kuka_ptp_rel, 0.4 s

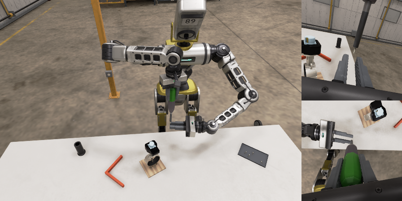R joints 123 34 -98 106 -61 93 56, 379 -109 404, 1 0 -100, 26 -97 0, 30. L joints 53 27 -84 87 -21 39 -107, 383 -100 207, -17 -98 -4, -99 17 0, 16. Torso joints 456. Base. Camera 1019 -227 944, -76 2 -65, 5 100 -3

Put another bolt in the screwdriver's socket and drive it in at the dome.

R: PTP_REL {A1 -0.09, A2 0.04, A3 -0.15, A4 -0.44, A5 -0.15, A6 0.08, A7 -0.01}
R: GRIP(0.9)
L: PTP_REL {A1 -0.04, A2 0.25, A3 0.07, A4 0.05, A5 0.02, A6 0.21, A7 -0.03}
